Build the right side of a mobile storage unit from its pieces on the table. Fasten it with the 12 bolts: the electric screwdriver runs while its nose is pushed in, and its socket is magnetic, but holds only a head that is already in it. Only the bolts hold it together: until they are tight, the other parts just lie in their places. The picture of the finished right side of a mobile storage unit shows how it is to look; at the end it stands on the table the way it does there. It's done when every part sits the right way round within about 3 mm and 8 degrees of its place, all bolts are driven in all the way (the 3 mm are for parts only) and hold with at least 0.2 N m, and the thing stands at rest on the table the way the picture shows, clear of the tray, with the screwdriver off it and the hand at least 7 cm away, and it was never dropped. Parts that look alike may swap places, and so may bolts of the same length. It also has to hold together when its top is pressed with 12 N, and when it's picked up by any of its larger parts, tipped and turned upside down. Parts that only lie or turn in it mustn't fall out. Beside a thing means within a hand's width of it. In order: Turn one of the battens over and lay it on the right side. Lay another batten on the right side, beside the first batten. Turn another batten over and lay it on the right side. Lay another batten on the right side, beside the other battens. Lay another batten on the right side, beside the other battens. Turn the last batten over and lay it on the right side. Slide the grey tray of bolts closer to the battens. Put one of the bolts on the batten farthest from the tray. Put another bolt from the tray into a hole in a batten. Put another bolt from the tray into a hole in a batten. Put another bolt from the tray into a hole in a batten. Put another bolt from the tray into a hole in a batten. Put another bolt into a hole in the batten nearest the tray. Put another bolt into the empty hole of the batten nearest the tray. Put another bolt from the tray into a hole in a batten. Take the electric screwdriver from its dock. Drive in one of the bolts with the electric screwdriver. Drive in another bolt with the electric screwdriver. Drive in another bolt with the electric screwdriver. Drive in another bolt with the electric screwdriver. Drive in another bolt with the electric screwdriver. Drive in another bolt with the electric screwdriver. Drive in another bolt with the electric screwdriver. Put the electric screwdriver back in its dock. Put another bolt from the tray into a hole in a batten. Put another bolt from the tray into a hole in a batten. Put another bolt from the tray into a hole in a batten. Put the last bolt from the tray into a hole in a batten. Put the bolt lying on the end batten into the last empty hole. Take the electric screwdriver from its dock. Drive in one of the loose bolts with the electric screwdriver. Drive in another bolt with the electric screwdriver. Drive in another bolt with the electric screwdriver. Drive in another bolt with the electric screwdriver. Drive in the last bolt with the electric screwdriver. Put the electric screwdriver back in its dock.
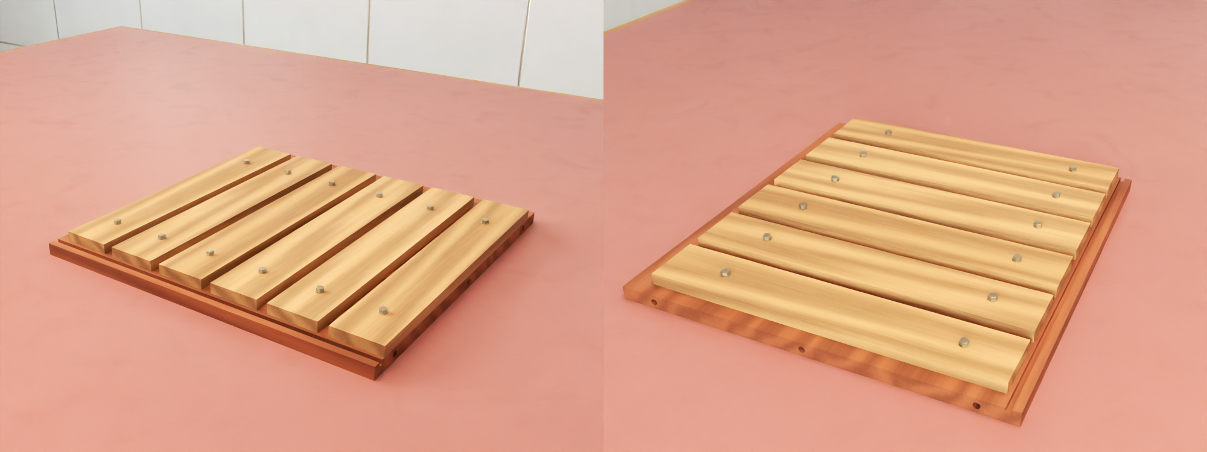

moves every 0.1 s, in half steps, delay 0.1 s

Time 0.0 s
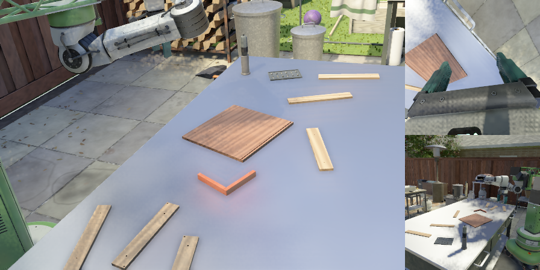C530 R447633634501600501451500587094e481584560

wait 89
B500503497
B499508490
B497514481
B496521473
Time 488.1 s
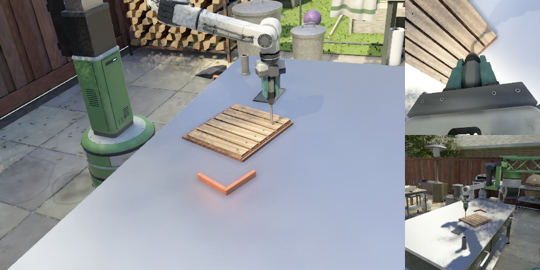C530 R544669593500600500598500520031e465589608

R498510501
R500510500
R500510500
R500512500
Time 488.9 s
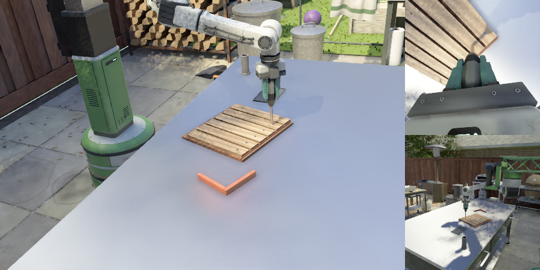C530 R544670593500600500598500520031e466590608

hold
hold
hold
hold
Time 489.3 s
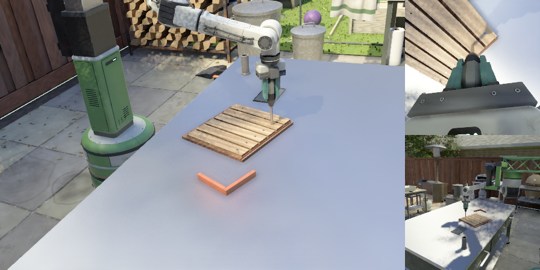C530 R544670593500600500598500520031e466590608

hold
hold
R501508502
hold
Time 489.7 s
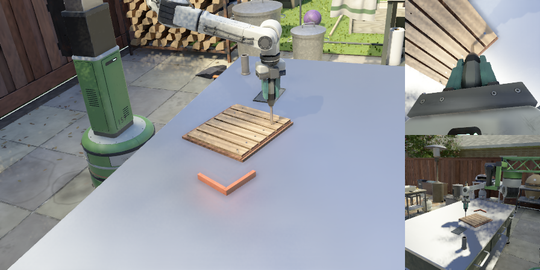C530 R544670593500600500598500520031e466590608

R498508501
hold
hold
hold
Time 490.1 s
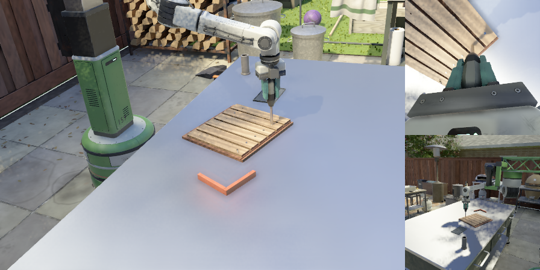C530 R544670593500600500598500520031e466590608

R500508500
hold
hold
hold
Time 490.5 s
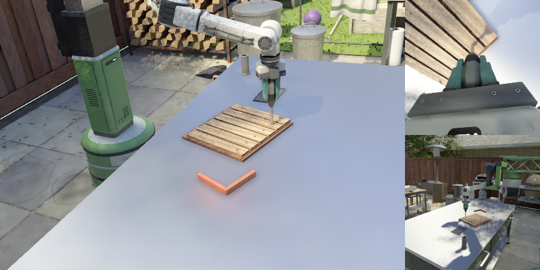C530 R544671593500600500598500520031e466590608

hold
R498508501
hold
R500508500
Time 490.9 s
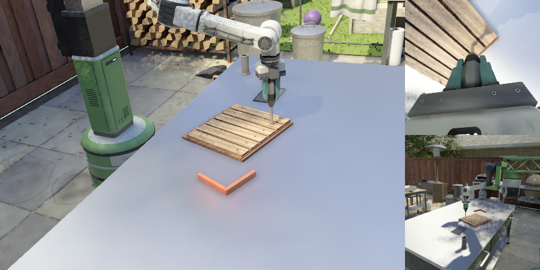C530 R544671593500600500598500520031e466590608

R500508500
hold
hold
hold
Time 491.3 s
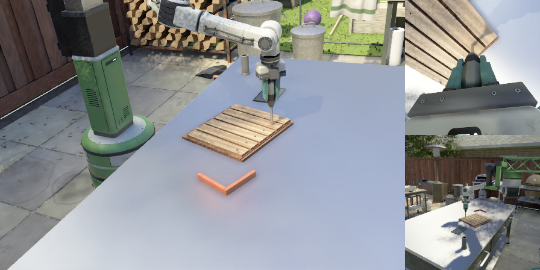C530 R544671593500600500598500520031e466590608

hold
hold
hold
hold
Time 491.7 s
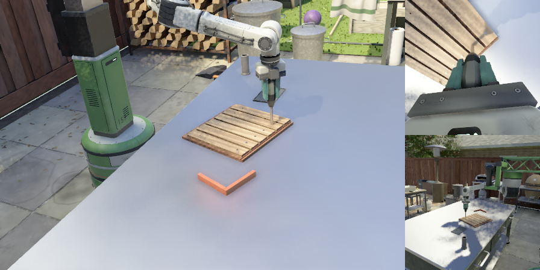C530 R544671593500600500598500520031e466590608

hold
R500508500
hold
hold
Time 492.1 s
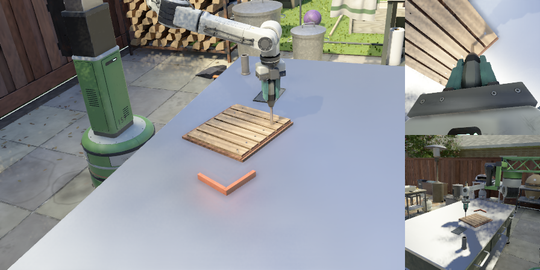C530 R544671593500600500598500520031e466590608

hold
R500508500
hold
R498508501
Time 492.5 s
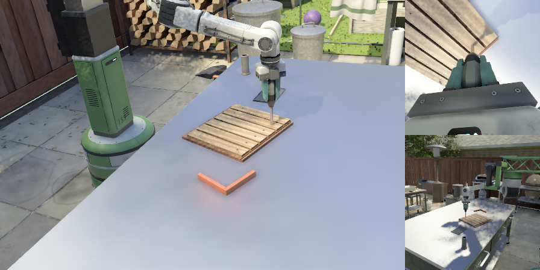C530 R544671593500600500598500520031e466590608

hold
hold
R500508500
hold
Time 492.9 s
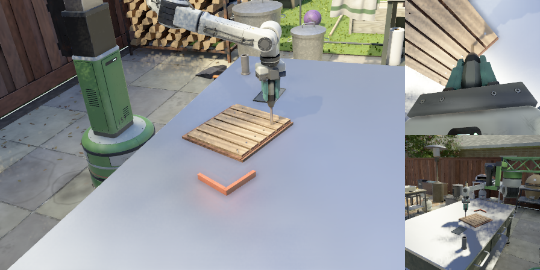C530 R544671593500600500598500520031e466590608

hold
hold
hold
hold
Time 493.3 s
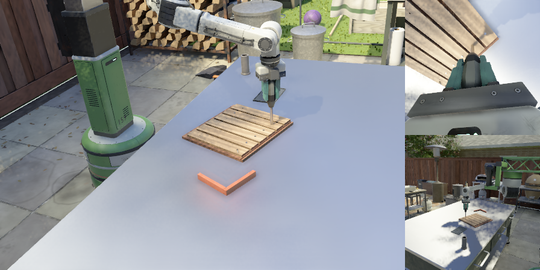C530 R544671593500600500598500520031e466591608

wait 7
R500492500
R500474500
R500468500
R501468502
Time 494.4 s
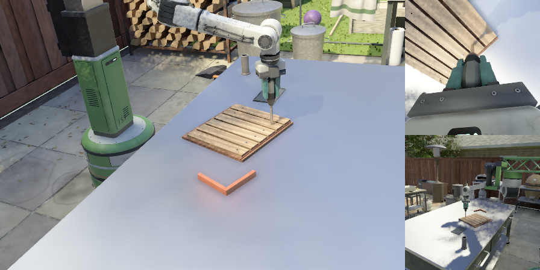C530 R544669593500600500598500520031e466589608

R513480516
R530490532
R539498541
R535502538
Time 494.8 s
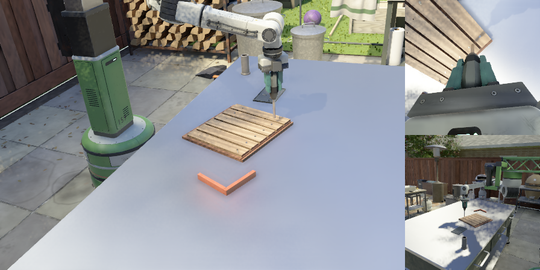C530 R548665597500600500598500520031e468587608

R525506528
R515510517
R506508508
R501504502
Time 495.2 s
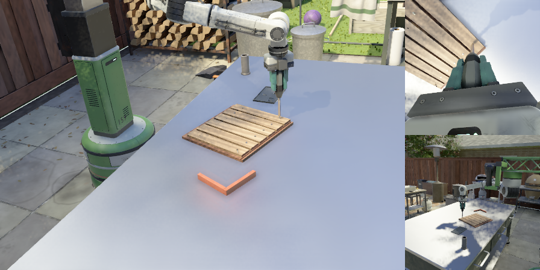C530 R553667602500600500598500520031e473588610

hold
hold
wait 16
R500500500
R500502500
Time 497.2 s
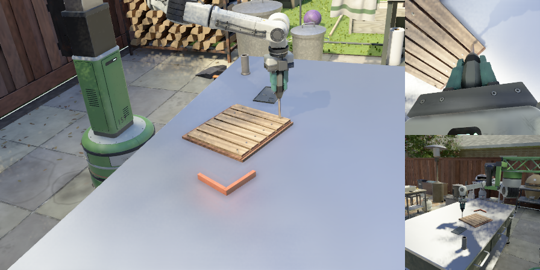C530 R553668602500600500598500520031e473588610

R500504500
R498502501
hold
R498500501
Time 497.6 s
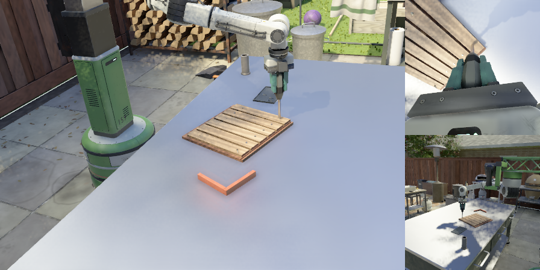C530 R553669602500600500598500520031e473589610

R498502501
R498504501
R500508500
R500512500
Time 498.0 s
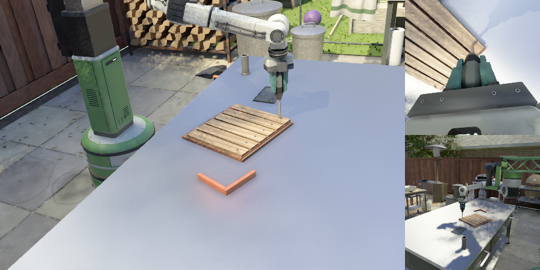C530 R553669602500600499598500520031e473589610

R500512500
R498510501
hold
hold
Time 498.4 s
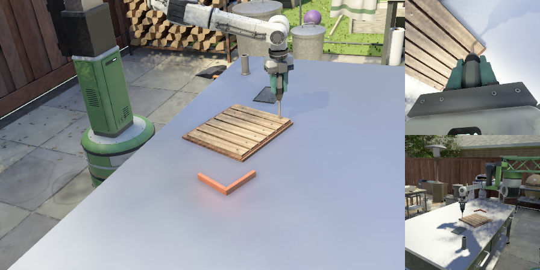C530 R553670602500600500598500520031e473590610

R500508500
hold
hold
hold
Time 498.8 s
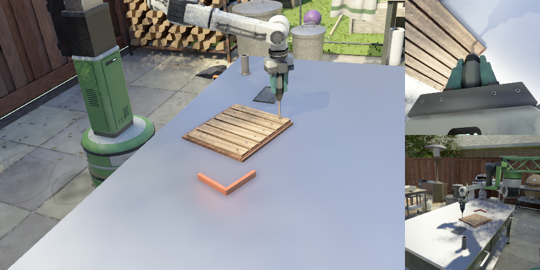C530 R553670602500600500598500520031e473590610

R498508501
hold
hold
R500508500
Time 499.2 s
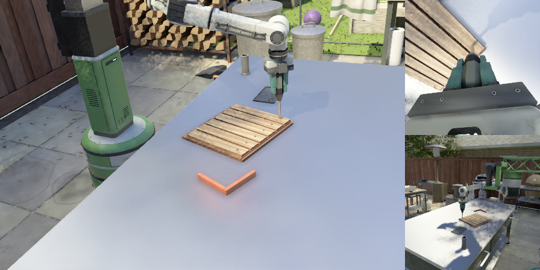C530 R553670602500600499598500520031e473590610

hold
hold
R498510501
hold
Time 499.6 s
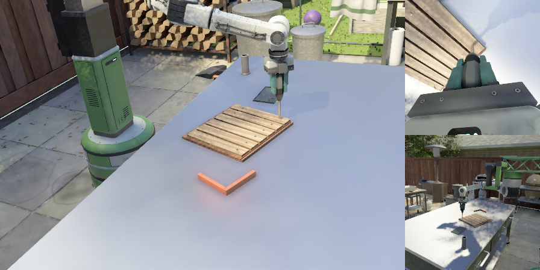C530 R553670602500600500598500520031e473590610

hold
hold
hold
hold
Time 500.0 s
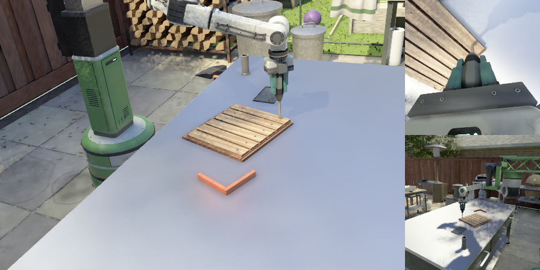C530 R553670602500600499598500520031e473590610

hold
hold
hold
R500508500
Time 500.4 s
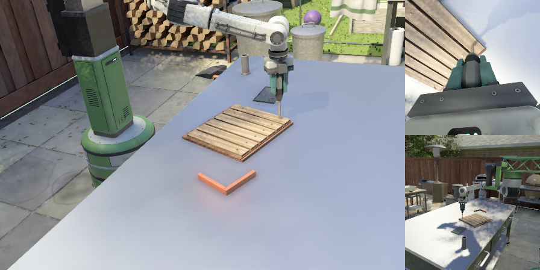C530 R553670602500600499598500520031e473590610

hold
hold
hold
hold
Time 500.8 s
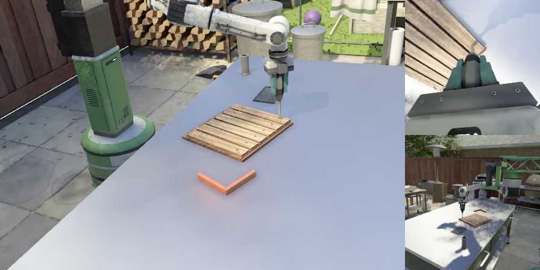C530 R553671602500600500598500520031e473590610

R498510501
hold
hold
R500508500
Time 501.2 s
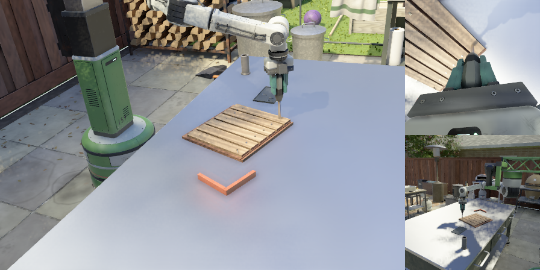C530 R553671602500600499598500520031e473590610

hold
hold
hold
hold
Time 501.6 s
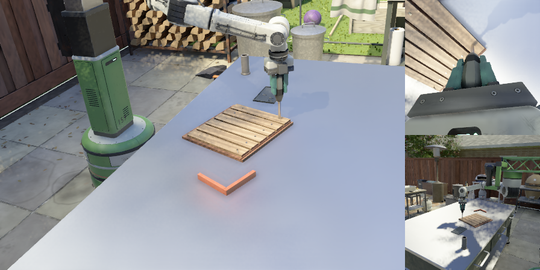C530 R553671602500600500598500520031e473590610

hold
R500510500
hold
hold
